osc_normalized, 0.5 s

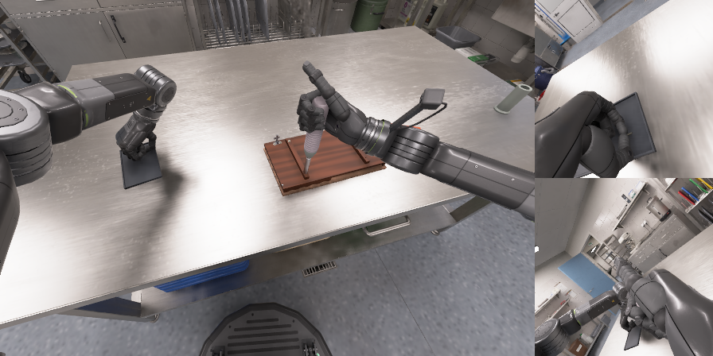R 470 -64 244, -18 98 4, 97 17 14, 0, tips 65 95 80, 22 34 65, 6 31 59, -11 28 55, -27 36 70. L 611 324 -1, 3 2 -100, 51 -86 0, 0, tips 17 -39 107, 19 -52 108, 7 -43 74, -10 -40 66, -21 -39 60. Base. Camera 157 -6 489, 58 -4 -81, -6 -100 1

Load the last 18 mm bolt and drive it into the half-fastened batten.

[0.000, 0.000, 0.000, 0.000, 0.000, 0.000, 1.00, 0.000, 0.000, 0.000, 0.000, 0.000, 0.000, 0.000, 0.000, 0.000, 0.000, 0.000, 0.000, 0.000, 0.000, 0.000, -0.001, 0.004, -0.008, 0.000, 0.000, 0.000, 0.99, 0.000, 0.001, -0.005, 0.000, 0.007, -0.002, 0.001, 0.000, -0.017, 0.000, -0.001, -0.015, -0.002, 0.000, -0.017, 0.000, 0.000, 0.000]
